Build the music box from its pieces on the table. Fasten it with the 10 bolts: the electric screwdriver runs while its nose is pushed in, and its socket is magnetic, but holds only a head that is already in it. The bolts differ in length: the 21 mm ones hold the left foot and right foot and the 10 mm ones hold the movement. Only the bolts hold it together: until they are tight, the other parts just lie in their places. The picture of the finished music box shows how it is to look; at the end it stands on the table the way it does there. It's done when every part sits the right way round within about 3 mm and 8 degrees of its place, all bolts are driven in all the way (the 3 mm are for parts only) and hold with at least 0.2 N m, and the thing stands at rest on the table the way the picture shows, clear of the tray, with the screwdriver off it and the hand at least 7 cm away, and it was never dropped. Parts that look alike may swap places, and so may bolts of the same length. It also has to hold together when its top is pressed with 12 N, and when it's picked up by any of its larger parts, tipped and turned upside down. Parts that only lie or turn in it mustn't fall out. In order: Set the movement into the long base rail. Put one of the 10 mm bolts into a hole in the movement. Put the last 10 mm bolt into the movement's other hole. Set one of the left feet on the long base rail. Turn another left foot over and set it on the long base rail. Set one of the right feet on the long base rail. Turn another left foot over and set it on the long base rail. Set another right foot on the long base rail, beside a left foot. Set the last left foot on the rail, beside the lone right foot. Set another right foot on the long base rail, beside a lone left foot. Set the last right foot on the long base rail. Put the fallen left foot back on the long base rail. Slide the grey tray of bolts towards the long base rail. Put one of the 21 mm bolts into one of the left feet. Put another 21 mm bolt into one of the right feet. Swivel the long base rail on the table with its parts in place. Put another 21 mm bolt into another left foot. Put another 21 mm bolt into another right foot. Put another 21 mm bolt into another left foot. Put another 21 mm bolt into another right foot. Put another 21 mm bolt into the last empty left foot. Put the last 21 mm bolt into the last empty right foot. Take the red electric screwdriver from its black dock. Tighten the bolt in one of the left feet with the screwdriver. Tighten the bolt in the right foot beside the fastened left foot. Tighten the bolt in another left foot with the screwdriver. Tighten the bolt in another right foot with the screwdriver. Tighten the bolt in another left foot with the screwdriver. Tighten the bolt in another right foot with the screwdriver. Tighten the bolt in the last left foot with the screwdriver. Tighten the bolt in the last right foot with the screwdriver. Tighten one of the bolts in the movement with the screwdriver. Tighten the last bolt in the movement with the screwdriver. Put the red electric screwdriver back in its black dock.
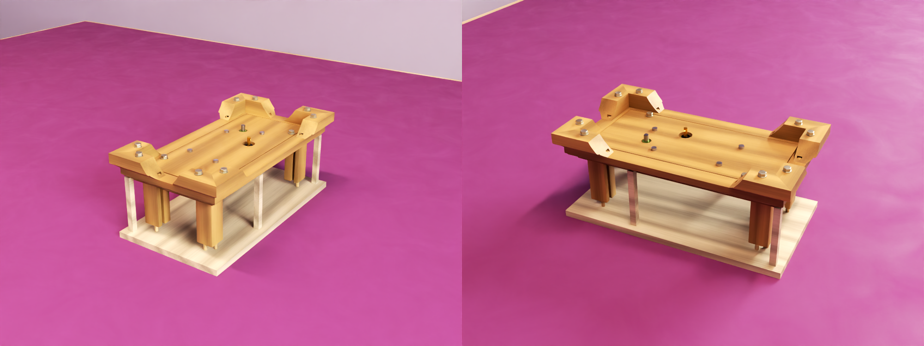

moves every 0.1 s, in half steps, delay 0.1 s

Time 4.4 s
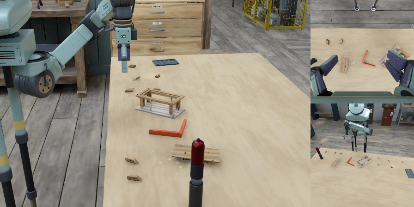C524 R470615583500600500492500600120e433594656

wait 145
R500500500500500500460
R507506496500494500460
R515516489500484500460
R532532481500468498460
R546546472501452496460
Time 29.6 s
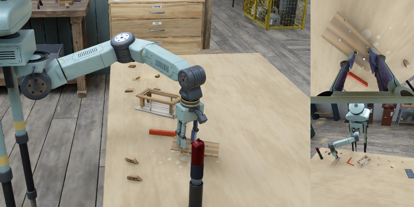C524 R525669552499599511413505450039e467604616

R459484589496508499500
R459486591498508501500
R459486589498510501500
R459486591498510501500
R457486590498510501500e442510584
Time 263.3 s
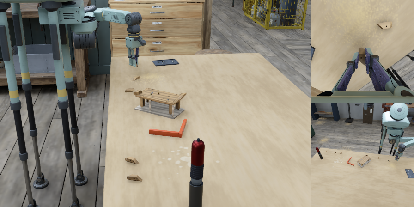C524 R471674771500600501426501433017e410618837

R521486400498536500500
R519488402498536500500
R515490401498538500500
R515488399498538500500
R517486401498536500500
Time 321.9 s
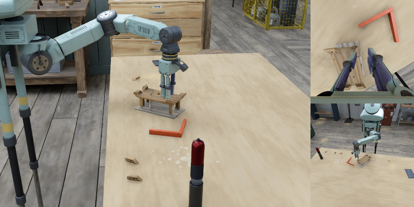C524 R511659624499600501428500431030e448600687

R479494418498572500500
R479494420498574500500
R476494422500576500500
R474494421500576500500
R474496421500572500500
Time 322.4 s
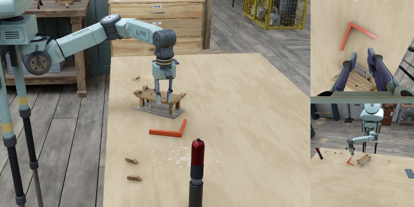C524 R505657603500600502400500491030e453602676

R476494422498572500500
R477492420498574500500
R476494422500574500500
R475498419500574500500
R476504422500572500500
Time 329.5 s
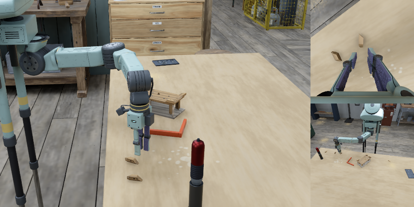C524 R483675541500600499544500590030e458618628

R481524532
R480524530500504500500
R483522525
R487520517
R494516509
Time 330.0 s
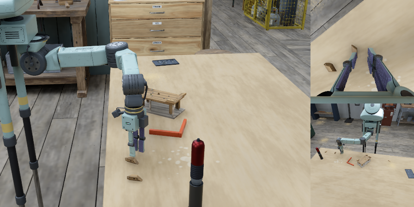C524 R479681548501600499546500589030e460621637

R498512501
R500506500
hold
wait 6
R499504498
R497502495
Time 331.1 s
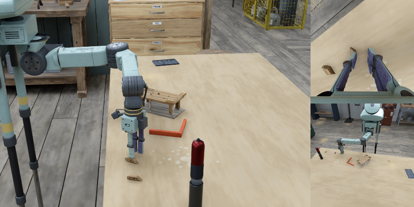C524 R479682548500600499546500589029e460621637

R496502493
R496500491
R496502491
R496502491
R496504491
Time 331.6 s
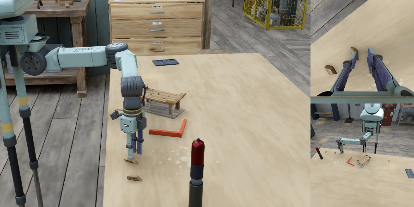C524 R478682546500600499546500589030e460621635

R496506491
R496504491
R496504491
R496504491
R498506491
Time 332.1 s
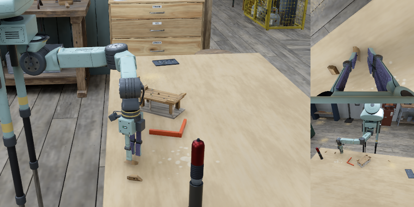C524 R476682544500600499546500589030e459621633

R498506491
R498506493
R500500494
R500490494
R500484494
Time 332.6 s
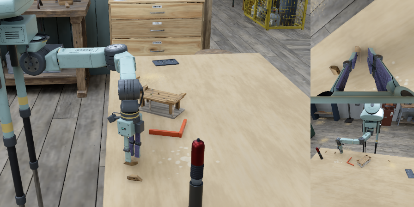C524 R476682542500600500546500589030e459621631

R500482492
R501488488
R502496484
R502500484
hold
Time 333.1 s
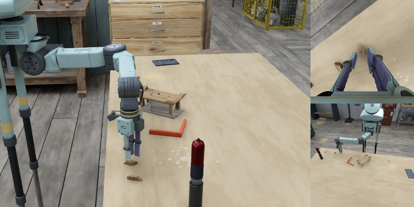C524 R476680539500600500546500589030e458620628

hold
hold
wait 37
R498502501500500500497
R493512504500500500507
R490522508
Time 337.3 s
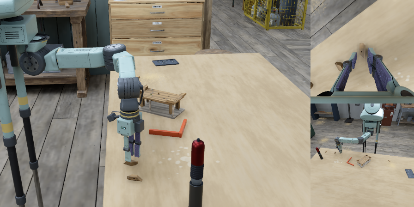C524 R475681539501600499546500589027e458621628

R491526504
R498522501
R500514500
hold
R500500500500500500473
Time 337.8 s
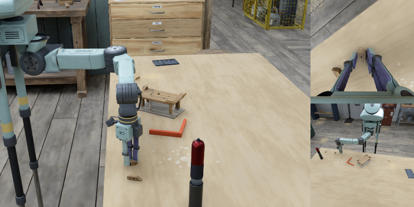C524 R474685540500600500546500589027e458623629

hold
hold
hold
hold
hold
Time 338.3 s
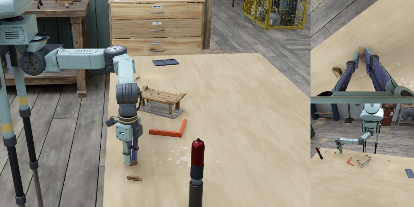C524 R474685540500600500546500589017e458623629

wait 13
R500498500
R500486500
R501474504500496500500
R502462525500482500500
R502458550500464500500
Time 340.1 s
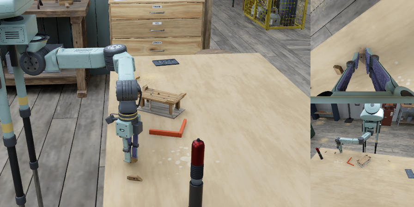C524 R475681541501600500542500591017e459620631

R504464573500444500500
R503478585501432502500
R504484592501426502500
R502484591501426502500
R503484594500426502500
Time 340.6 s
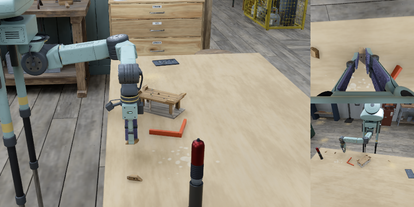C524 R476674563501600500484500599017e460614652

R505486594500426502500
R507490595501426502500
R507490595502426500500
R505486594502426500500
R505484594502426500500
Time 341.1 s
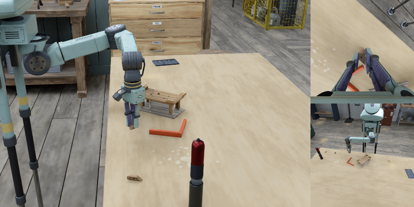C524 R477671587501600500427501568017e455609675

R505486594500426502500
R506488592500426502500
R505486594502426500500
R505484594502428500500
R505482596502426500500
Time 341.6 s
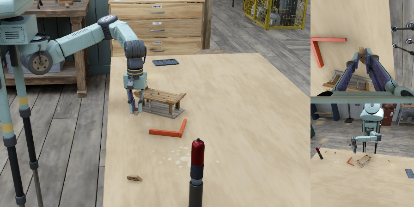C524 R479667612501600500400501508017e444603696

R504482592500426502500e449484563
R505482588500428500500
R504484592500426500500e445488556
R502486591502428500500e449510555
R503486594501428502500
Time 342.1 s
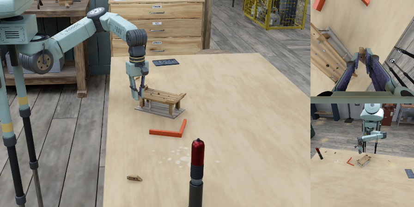C524 R480662636501600500417500444017e430601712

R506488592501430502500
R506492582502438500500
R504508549500460498500e472502522
R502518515500484500500
R502516500
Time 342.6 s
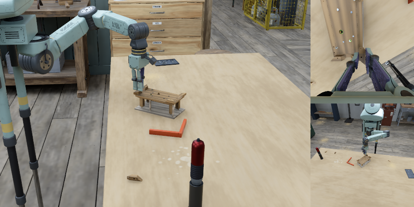C524 R481662652500600500448500414017e421601719

hold
hold
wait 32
R500502500
R499510498500500502500
R499516498501500504500
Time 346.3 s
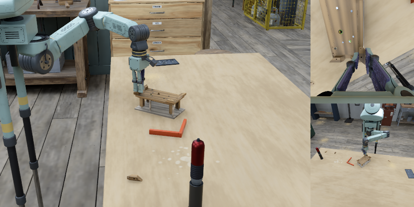C524 R481663652500600500448500414017e421602719

R498518500
R498516501
R497512503
R497508503
R500506502
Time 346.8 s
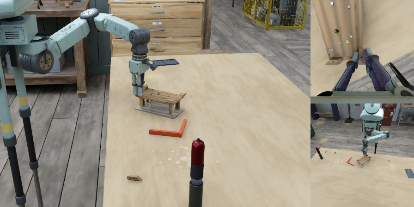C524 R481667652498600501448499414017e422603719

hold
hold
hold
hold
R500504500500500500500
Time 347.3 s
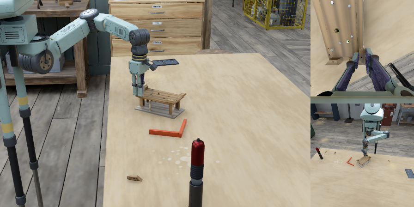C524 R481668652498600500448499414017e422603720

hold
hold
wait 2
R500504500500500500515
R500504500500500502508
hold
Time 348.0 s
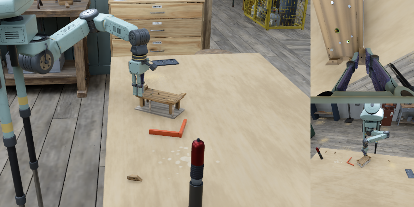C524 R480668652499600500448499414019e421604720

hold
hold
hold
hold
R500492500
R500480500
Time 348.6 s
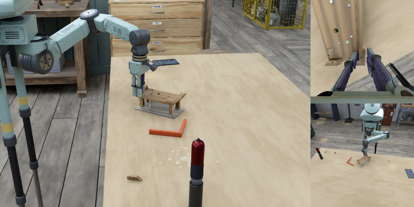C524 R480668652498600500448499414025e422604720

R500472500
R498470501
R498478501
hold
R500498500
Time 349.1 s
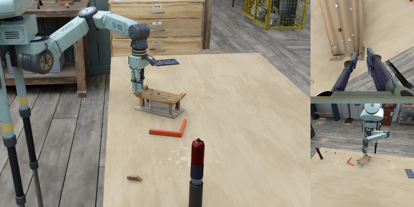C524 R480662652498600500448499414025e421601719

R500500500
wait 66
R500496500
R501486502500498500500
R500480516500490498505
R494486548500476498500
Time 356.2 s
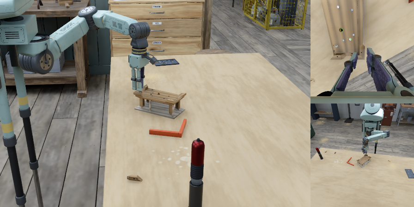C524 R480659653498600500451499413026e420600720

R489492578500462500500
R489492594500456500500
R489492600500452500500
R488492598500450500500
R487492600502450500500
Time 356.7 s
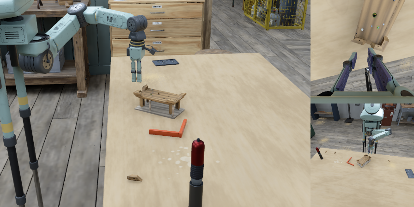C524 R478657677499600499488499401030e403598728

R483490599502452500500
R481492600502452500500e444522527
R479498598500452500500e450534527
R483506599500450500500
R486516597502450500500
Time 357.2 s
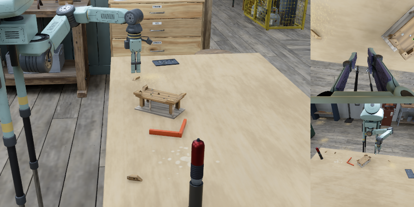C524 R473656703499600499532499405030e388601734

R487524594502452500500
R485530593502454500500
R485534593502454500500
R490538588502458499500
R493544587502458499500
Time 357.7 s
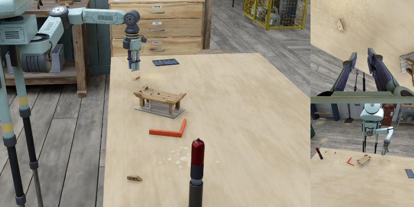C524 R470664727500600499568500426030e380604736

R492546582502460500500
R493540570502466500500
R494528548500476498500
R497518528500486498500
R499508512
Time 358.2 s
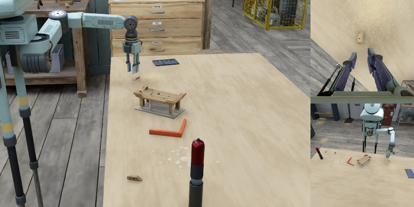C524 R468673743500600499585499447030e378609737

hold
R500500500
hold
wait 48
R501504502500500500497
R502510507500502500500
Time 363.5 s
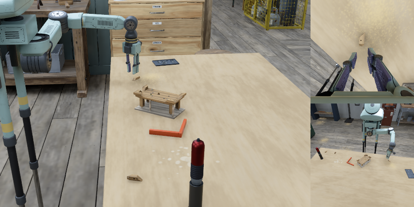C524 R468674743500600500585500447030e378609737

R507520514500506500500
R510530525500510500500
R515536531500510500500
R515538529502510500500
R512534519502508500500
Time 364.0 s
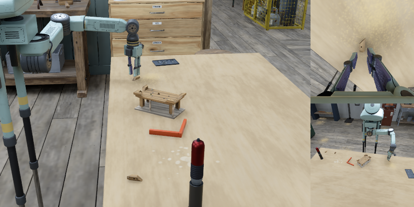C524 R471680749500600500581500442027e382614738

R506528508
R502518500
hold
hold
hold
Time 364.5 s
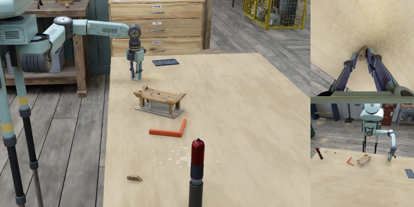C524 R472686750500600500580501440027e383616738

R500500500500500500473
hold
hold
hold
hold
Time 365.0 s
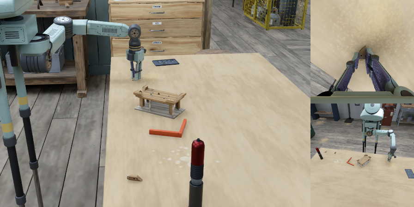C524 R472686750500600500580501440017e383616738

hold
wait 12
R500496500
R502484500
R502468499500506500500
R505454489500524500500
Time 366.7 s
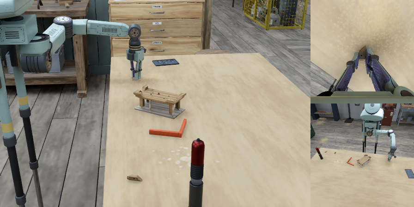C524 R472683750500600500579500439016e383614738

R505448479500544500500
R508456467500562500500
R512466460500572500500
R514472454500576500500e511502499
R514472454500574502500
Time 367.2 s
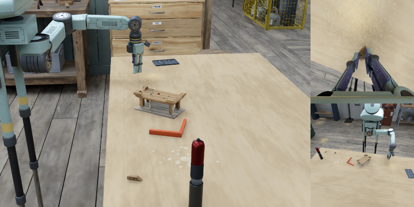C524 R474672742500600501542501409017e384611737

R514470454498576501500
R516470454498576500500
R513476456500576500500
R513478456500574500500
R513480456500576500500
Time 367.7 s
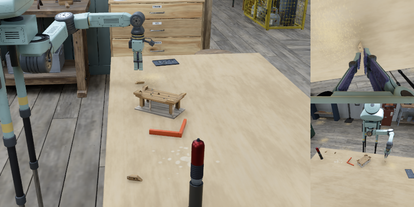C524 R478665731500600501474501403000e388610736

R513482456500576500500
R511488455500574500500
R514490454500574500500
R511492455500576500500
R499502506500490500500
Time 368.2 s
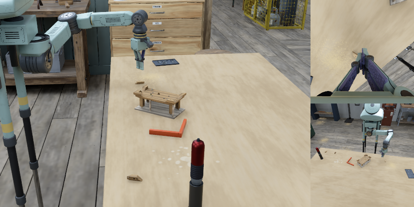C524 R481661719501600501419501441000e393610735

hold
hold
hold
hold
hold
